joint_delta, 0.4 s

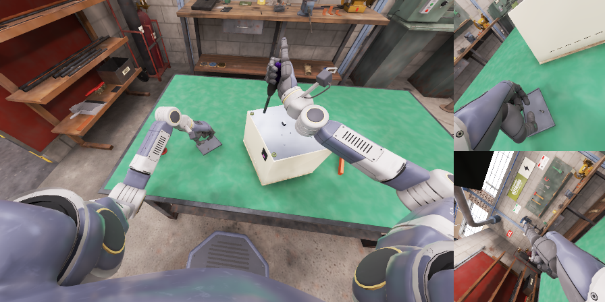R joints 45 72 -87 100 144 22 15, 604 -29 1160, 35 92 17, 92 -37 14, 0, tips 65 95 80, 22 35 63, 6 31 58, -11 28 52, -28 41 70. L joints 40 39 -50 84 50 -77 -26, 545 167 813, -5 -3 -100, -74 67 1, 6, tips 18 -32 106, 18 -63 108, 6 -43 74, -10 -40 66, -21 -39 60. Torso joints 529. Base. Camera 106 9 1380, 57 7 -82, 13 -99 0

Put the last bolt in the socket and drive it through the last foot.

R501504498501504501499500t499500500i500501498m500502500r500501499l500500499 L481542508409617465310500t500501501i500500500m500500500r500500500l500500500 B500500500
